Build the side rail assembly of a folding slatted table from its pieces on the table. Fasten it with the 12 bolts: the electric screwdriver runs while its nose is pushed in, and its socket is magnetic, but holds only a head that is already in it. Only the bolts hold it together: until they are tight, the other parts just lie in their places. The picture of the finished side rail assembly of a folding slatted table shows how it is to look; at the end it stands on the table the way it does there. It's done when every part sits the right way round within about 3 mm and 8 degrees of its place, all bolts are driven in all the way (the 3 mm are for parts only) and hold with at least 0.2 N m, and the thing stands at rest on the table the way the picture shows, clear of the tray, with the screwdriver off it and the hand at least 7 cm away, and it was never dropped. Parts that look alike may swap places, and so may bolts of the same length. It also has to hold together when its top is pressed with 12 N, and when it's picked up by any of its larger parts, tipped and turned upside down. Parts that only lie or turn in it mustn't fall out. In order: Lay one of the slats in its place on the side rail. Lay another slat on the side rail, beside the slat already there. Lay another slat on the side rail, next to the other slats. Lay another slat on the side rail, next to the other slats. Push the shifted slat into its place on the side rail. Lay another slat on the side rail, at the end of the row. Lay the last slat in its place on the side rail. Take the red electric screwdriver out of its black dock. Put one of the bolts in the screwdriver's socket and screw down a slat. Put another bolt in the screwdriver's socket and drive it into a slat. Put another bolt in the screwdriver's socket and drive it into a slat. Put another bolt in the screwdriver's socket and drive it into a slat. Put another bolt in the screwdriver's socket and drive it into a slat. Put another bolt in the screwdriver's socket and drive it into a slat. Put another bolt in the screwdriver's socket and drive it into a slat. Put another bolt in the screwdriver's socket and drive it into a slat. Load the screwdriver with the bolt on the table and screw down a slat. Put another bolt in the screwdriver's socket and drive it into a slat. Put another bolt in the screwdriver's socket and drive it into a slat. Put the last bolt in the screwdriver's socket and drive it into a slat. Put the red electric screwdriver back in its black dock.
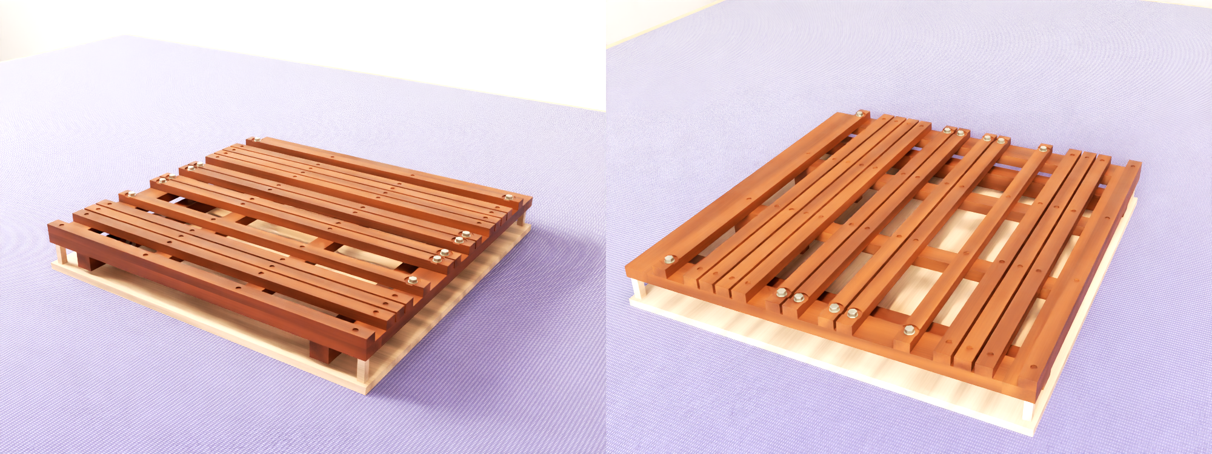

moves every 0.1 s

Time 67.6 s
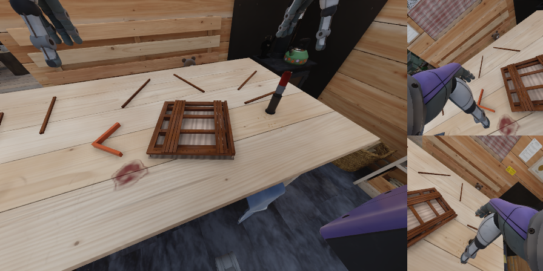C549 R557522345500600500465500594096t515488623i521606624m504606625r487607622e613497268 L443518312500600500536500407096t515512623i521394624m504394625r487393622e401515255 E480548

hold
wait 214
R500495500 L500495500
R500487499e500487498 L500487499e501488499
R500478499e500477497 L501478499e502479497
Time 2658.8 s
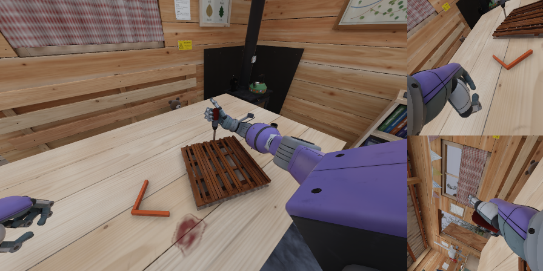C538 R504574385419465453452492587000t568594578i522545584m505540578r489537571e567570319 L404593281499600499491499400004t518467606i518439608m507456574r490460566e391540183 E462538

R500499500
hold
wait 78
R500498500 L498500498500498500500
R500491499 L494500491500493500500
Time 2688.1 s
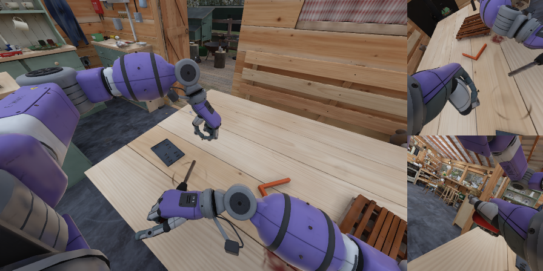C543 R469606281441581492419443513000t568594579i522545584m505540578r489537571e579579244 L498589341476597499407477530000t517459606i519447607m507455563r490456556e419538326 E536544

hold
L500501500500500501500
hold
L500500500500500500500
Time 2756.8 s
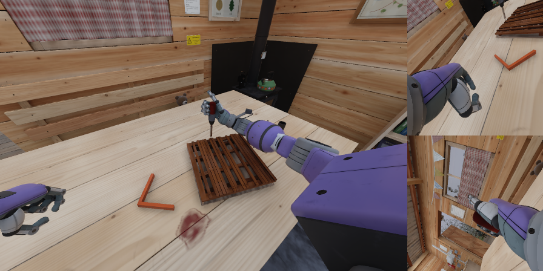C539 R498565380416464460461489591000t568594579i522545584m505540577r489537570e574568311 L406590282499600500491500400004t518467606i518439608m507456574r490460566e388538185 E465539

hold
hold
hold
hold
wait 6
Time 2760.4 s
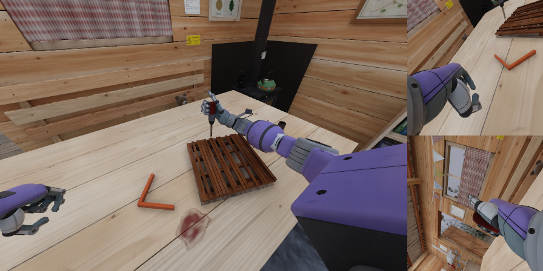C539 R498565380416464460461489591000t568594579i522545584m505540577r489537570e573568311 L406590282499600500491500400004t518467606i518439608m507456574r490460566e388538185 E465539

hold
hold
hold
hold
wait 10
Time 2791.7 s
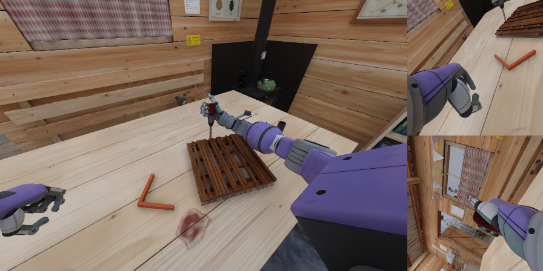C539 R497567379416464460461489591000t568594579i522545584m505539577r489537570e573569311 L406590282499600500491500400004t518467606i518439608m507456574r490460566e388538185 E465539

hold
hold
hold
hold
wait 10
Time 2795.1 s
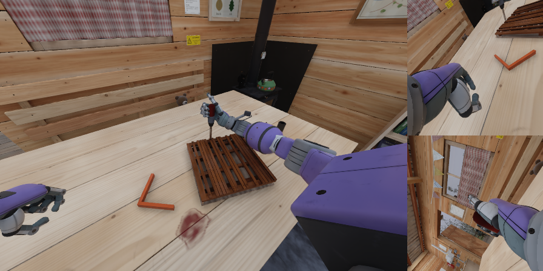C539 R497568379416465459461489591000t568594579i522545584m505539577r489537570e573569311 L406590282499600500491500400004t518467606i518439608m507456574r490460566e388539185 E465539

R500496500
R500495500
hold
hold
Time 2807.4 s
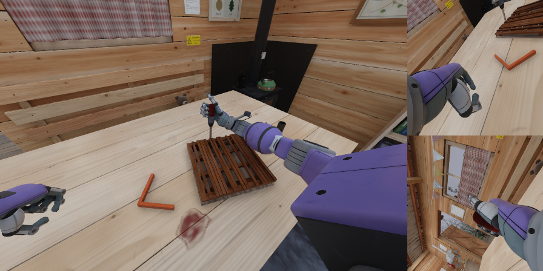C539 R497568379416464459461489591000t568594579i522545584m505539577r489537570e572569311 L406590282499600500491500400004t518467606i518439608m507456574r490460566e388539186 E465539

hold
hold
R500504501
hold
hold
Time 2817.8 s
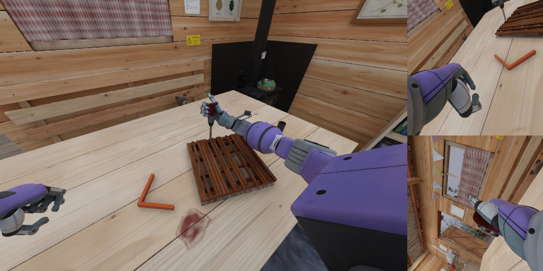C539 R497567379416464460461489591000t568594579i522545584m505539577r489537570e573569311 L406590282499600500491500400004t518467606i518439608m507456574r490460566e388538185 E465539

hold
hold
hold
hold
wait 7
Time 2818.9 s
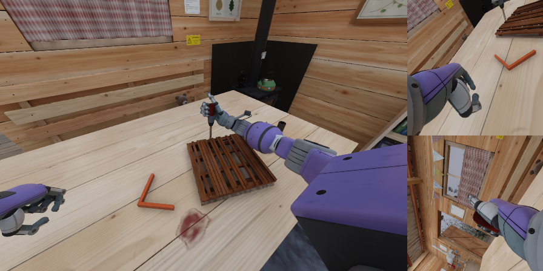C539 R497567379416464460461489591000t568594579i522545584m505539577r489537570e573569311 L406590282499600500491500400004t518467606i518439608m507456574r490460566e388538185 E465539

hold
hold
hold
hold
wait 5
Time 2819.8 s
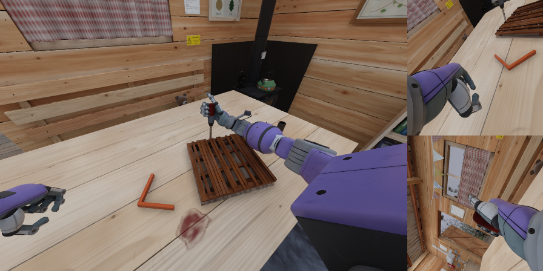C539 R497567379416464460461489591000t568594579i522545584m505539577r489537570e573569311 L406590282499600500491500400004t518467606i518439608m507456574r490460566e388538185 E465539

hold
hold
hold
hold
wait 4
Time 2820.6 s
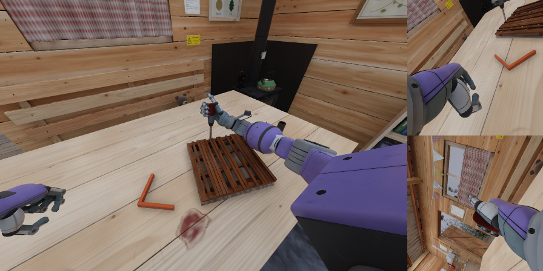C539 R497567379416464460461489591000t568594579i522545584m505539577r489537570e573569311 L406590282499600500491500400004t518467606i518439608m507456574r490460566e388538185 E465539

hold
hold
hold
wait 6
R500500500
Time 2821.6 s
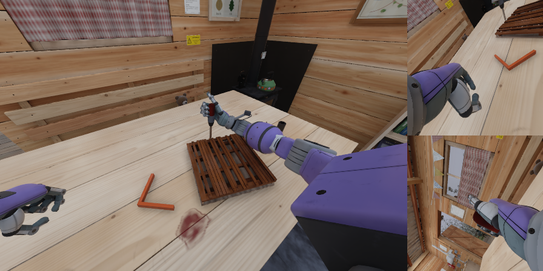C539 R497567379416464460461489591000t568594579i522545584m505539577r489537570e573569311 L406590282499600500491500400004t518467606i518439608m507456574r490460566e388538185 E465539

R501501500
R500502500
R500503500
R500503499
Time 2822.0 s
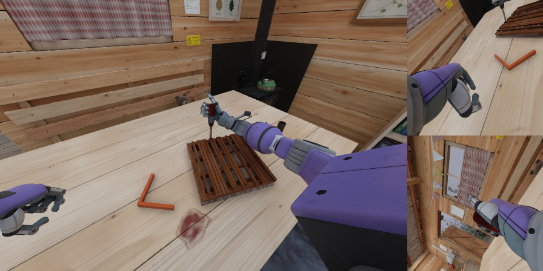C539 R497568380416464460461489591000t568594579i522545584m505539577r489537570e572569311 L406590282499600500491500400004t518467606i518439608m507456574r490460566e388538185 E465539

R500504499
R500504500
hold
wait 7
R500502500
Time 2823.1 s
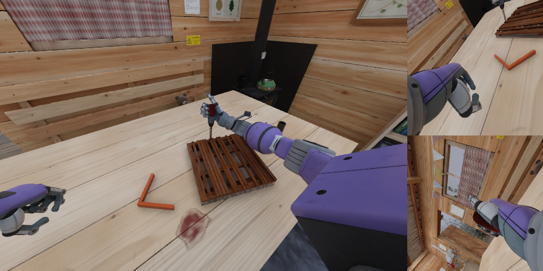C539 R497568379416465459461489591000t568594579i522545584m505539577r489537570e572569311 L406590282499600500491500400004t518467606i518439608m507456574r490460566e388539185 E465539

R500500500
R500498501
R500497501
R500496500
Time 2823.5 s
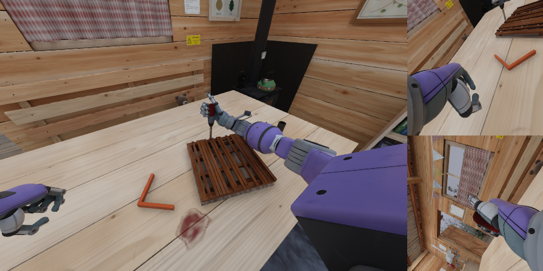C539 R497567380416465460461489591000t568594579i522545584m505539577r489537570e573569311 L406590282499600500491500400004t518467606i518439608m507456574r490460566e388538185 E465539

hold
hold
hold
hold
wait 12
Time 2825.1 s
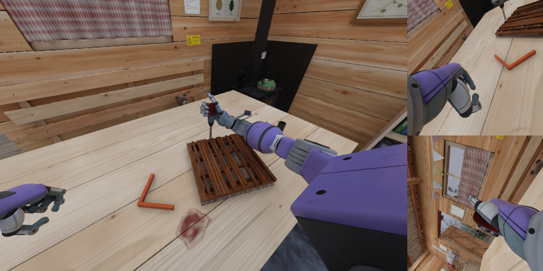C539 R497567379416464460461489591000t568594579i522545584m505539577r489537570e573569311 L406590282499600500491500400004t518467606i518439608m507456574r490460566e388538185 E465539

hold
hold
hold
hold
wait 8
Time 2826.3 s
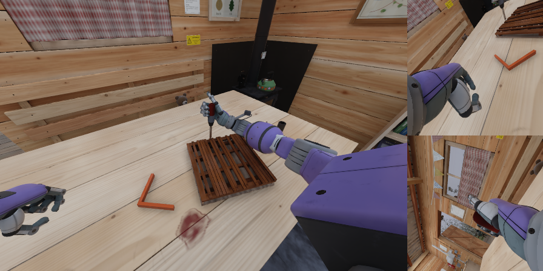C539 R497567379416464460461489591000t568594579i522545584m505539577r489537570e573569311 L406590282499600500491500400004t518467606i518439608m507456574r490460566e388538185 E465539

hold
hold
hold
hold
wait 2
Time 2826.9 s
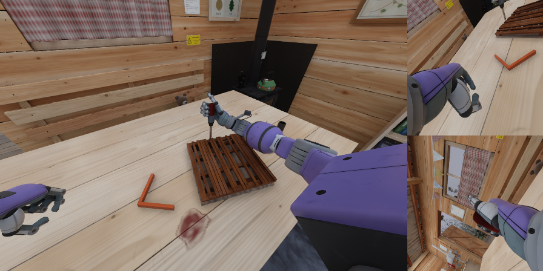C539 R497567379416464460461489591000t568594579i522545584m505539577r489537570e573569311 L406590282499600500491500400004t518467606i518439608m507456574r490460566e388538185 E465539

hold
hold
hold
hold
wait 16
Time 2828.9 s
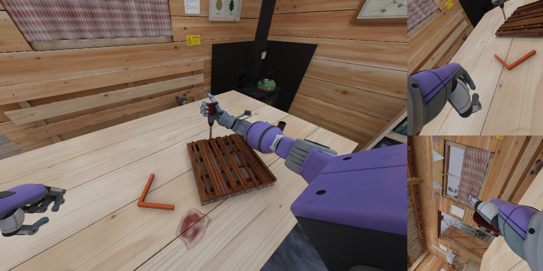C539 R497567379416464460461489591000t568594579i522545584m505539577r489537570e573569311 L406590282499600500491500400004t518467606i518439608m507456574r490460566e388538185 E465539

hold
hold
hold
hold
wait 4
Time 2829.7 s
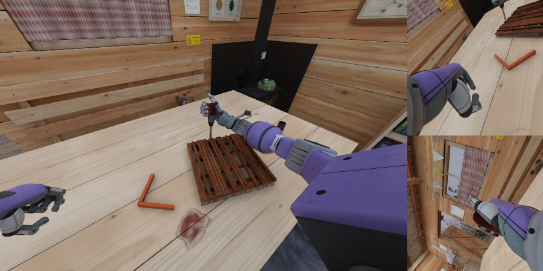C539 R497567379416464460461489591000t568594579i522545584m505539577r489537570e573569311 L406590282499600500491500400004t518467606i518439608m507456574r490460566e388538185 E465539

hold
hold
hold
hold
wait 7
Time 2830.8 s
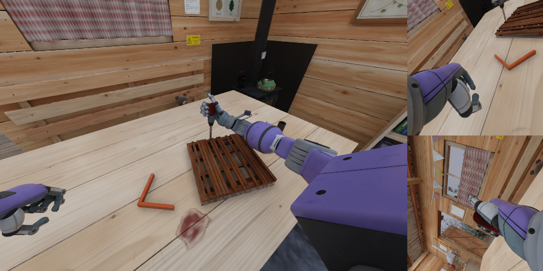C539 R497567379416464460461489591000t568594579i522545584m505539577r489537570e573569311 L406590282499600500491500400004t518467606i518439608m507456574r490460566e388538185 E465539

hold
hold
hold
hold
hold
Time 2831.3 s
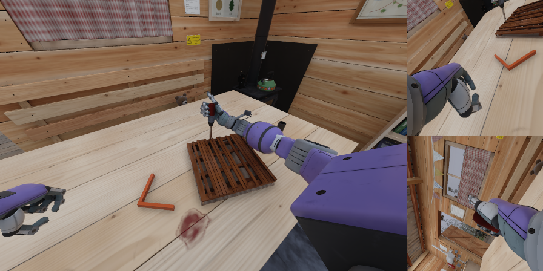C539 R497567379416464460461489591000t568594579i522545584m505539577r489537570e573569311 L406590282499600500491500400004t518467606i518439608m507456574r490460566e388538185 E465539

hold
hold
hold
hold
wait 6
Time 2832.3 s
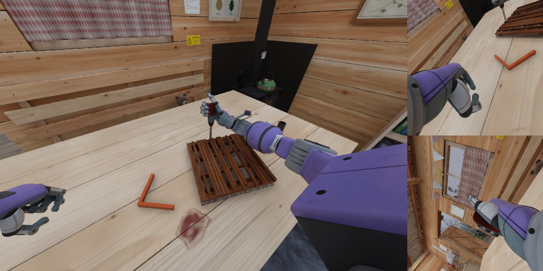C539 R497567379416464460461489591000t568594579i522545584m505539577r489537570e573569311 L406590282499600500491500400004t518467606i518439608m507456574r490460566e388538185 E465539

hold
hold
hold
hold
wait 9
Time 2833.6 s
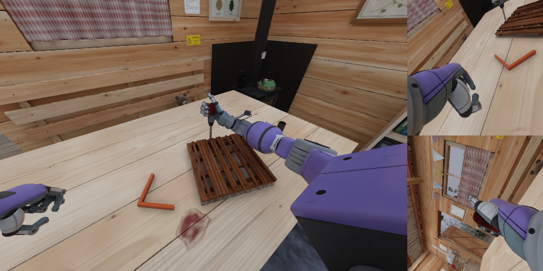C539 R497567379416464460461489591000t568594579i522545584m505539577r489537570e573569311 L406590282499600500491500400004t518467606i518439608m507456574r490460566e388538185 E465539

hold
hold
hold
hold
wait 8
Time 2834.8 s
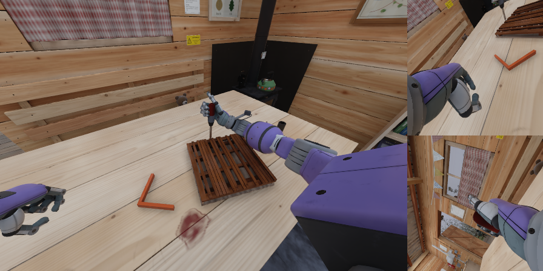C539 R497567379416464460461489591000t568594579i522545584m505539577r489537570e573569311 L406590282499600500491500400004t518467606i518439608m507456574r490460566e388538185 E465539

hold
hold
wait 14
R500500501
R500501501
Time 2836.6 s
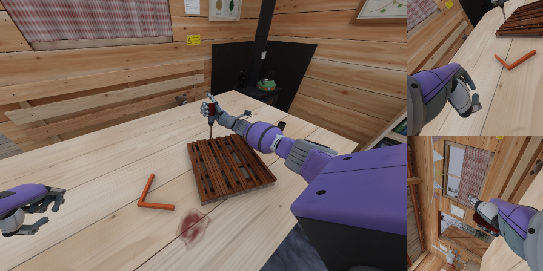C539 R497567380416464460461489591000t568594579i522545584m505539577r489537570e573569311 L406590282499600500491500400004t518467606i518439608m507456574r490460566e388538185 E465539

R500502500
R500503500
R500503501
R500504501
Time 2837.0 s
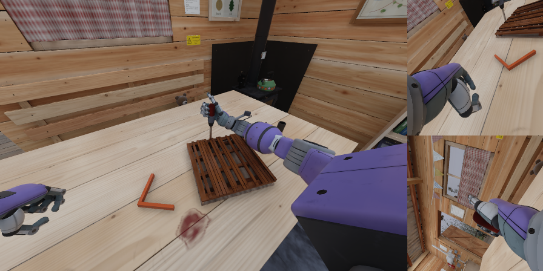C539 R497568380416464460461489591000t568594579i522545584m505539577r489537570e572569311 L406590282499600500491500400004t518467606i518439608m507456574r490460566e388538185 E465539

R500505501
hold
hold
hold
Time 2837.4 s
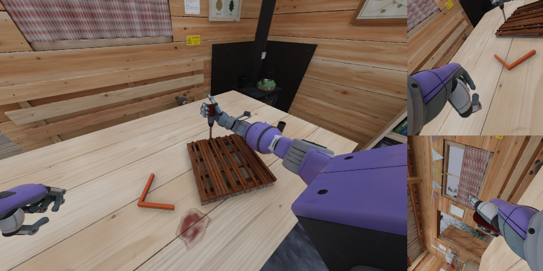C539 R497569380416465460461489591000t568594579i522545584m505539577r489537570e571569312 L406590282499600500491500400004t518467606i518439608m507456574r490460566e388539186 E465539

hold
hold
hold
hold
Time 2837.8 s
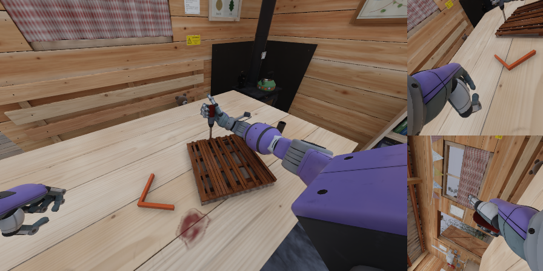C539 R497569380416464460461489591000t568594579i522545584m505539577r489537570e571570311 L406590282499600500491500400004t518467606i518439608m507456574r490460566e388538185 E465539

hold
R500500500
R500503500
R500505500
R500506500
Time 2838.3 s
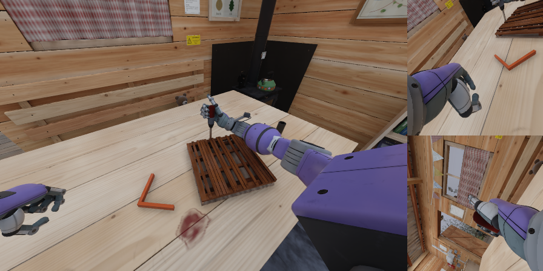C539 R497570380416464460461489591000t568594579i522545584m505539577r489537570e570570312 L406590282499600500491500400004t518467606i518439608m507456574r490460566e388538185 E465539

R500507500
hold
hold
hold
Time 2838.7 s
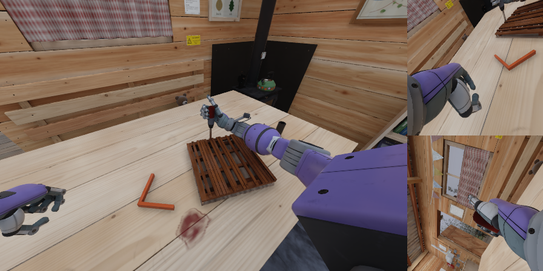C539 R497571380416465459461489591000t568594579i522545584m505539577r489537570e570570312 L406590282499600500491500400004t518467606i518439608m507456574r490460566e388539186 E465539

R501505500
hold
hold
R500505500
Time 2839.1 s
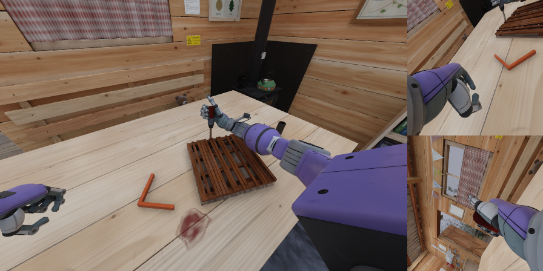C539 R497571380416465459461489591000t568594579i522545584m505539577r489537570e570570312 L406590282499600500491500400004t518467606i518439608m507456574r490460566e388539186 E465539

hold
R501505500
hold
R501506501
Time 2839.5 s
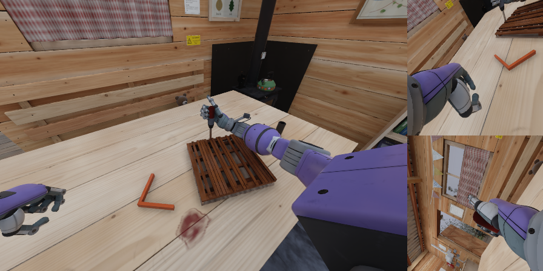C539 R497571380416465459461489591000t568594579i522545584m505539577r489537570e570570312 L406590282499600500491500400004t518467606i518439608m507456574r490460566e388539186 E465539

hold
hold
hold
hold
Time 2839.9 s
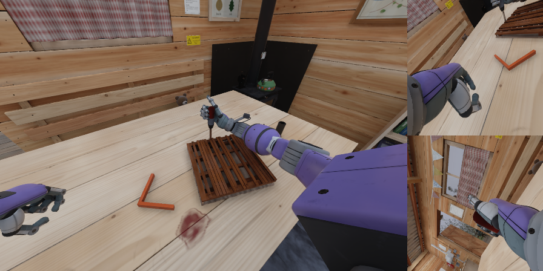C539 R497571380416465459461489591000t568594579i522545584m505539577r489537570e569570312 L406590282499600500491500400004t518467606i518439608m507456574r490460566e388539186 E465539

hold
R501505500
hold
hold
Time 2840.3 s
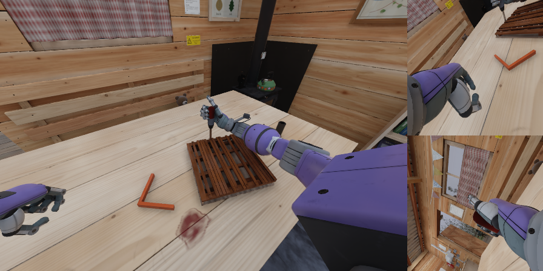C539 R497571380416465459461489591000t568594579i522545584m505539577r489537570e570570312 L406590282499600500491500400004t518467606i518439608m507456574r490460566e388539186 E465539

hold
R501505500
hold
R501506500
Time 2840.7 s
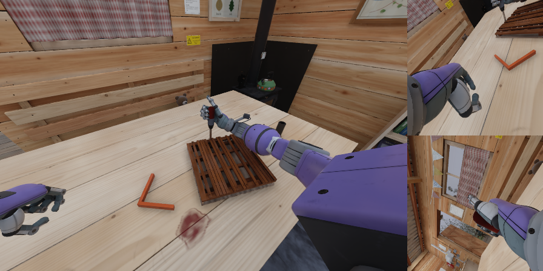C539 R497571380416465459461489591000t568594579i522545584m505539577r489537570e570570312 L406590282499600500491500400004t518467606i518439608m507456574r490460566e388539186 E465539

hold
hold
hold
hold
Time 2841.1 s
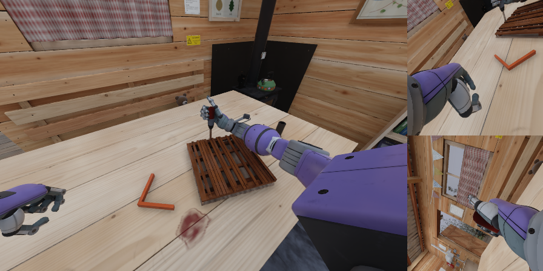C539 R497572380416465459461488591000t568594579i522545584m505539577r489537570e569571312 L406590282499600500491500400004t518467606i518439608m507456574r490460566e388539186 E465539

hold
R501505501
hold
hold
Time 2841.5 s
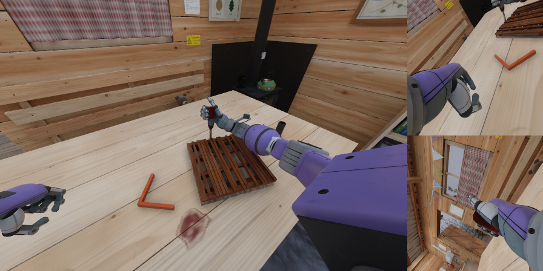C539 R497572380416465459461489591000t568594579i522545584m505539577r489537570e569571312 L406590282499600500491500400004t518467606i518439608m507456574r490460566e388539186 E465539

hold
R501506501
hold
hold
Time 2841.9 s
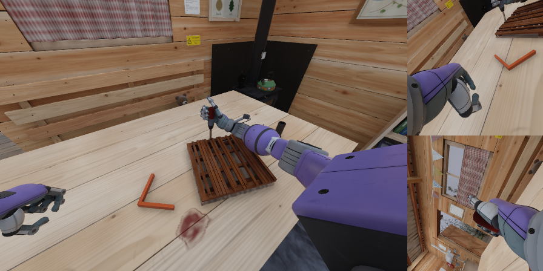C539 R497572380416465459461489591000t568594579i522545584m505539577r489537570e569571312 L406590282499600500491500400004t518467606i518439608m507456574r490460566e388539186 E465539

R501505500
hold
hold
hold
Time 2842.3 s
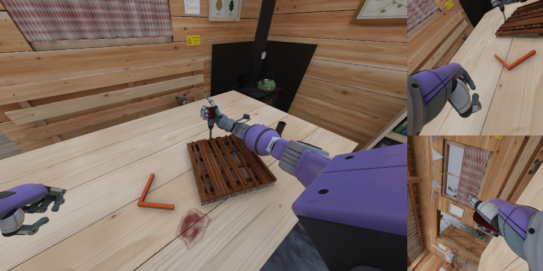C539 R497572380416465459461489591000t568594579i522545584m505539577r489537570e569571312 L406590282499600500491500400004t518467606i518439608m507456574r490460566e388539186 E465539

R501506501
hold
hold
hold
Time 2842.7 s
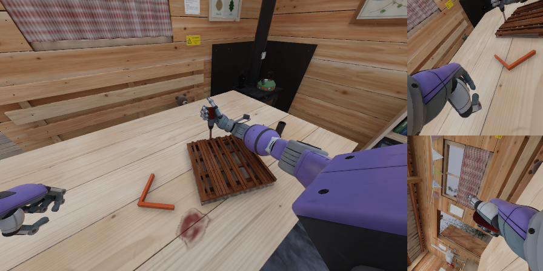C539 R497572380416465459461489591000t568594579i522545584m505539577r489537570e569571312 L406590282499600500491500400004t518467606i518439608m507456574r490460566e388539186 E465539

hold
hold
Ri500499493r500502493
Rm500501492
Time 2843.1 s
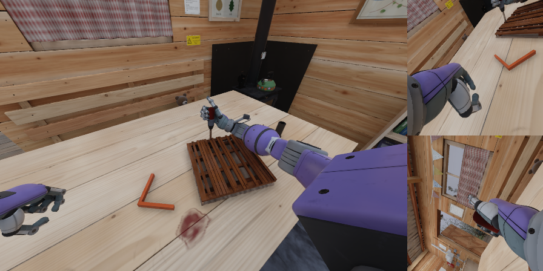C539 R497572380416465459460489591000t568594578i522544583m505539577r489536570e569571312 L406590282499600500491500400004t518467606i518439608m507456574r490460566e388539186 E465539

hold
Ri500498493
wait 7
R501505500
R501502500499498500500
R502500499499496500500
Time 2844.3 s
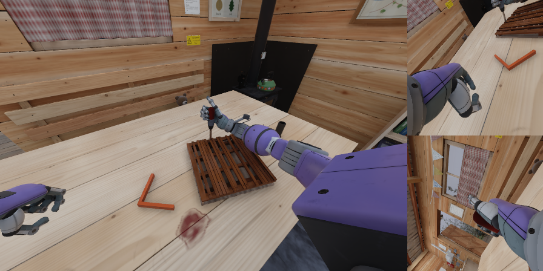C539 R497572380416465459460489591000t568594579i522544583m505539577r489536570e569570312 L406590282499600500491500400004t518467606i518439608m507456574r490460566e388539186 E465539

R502500499499494500500
R501501499500495500500
R501502500500500500500
R501501501
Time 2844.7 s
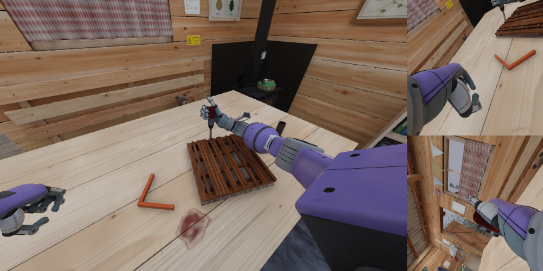C539 R497571379418464455456489589000t568594579i522544583m505539577r489536570e567570313 L406590282499600500491500400004t518467606i518439608m507456574r490460566e388538185 E465539

R501499501500502500500
R501498501
R501497500
R500496500
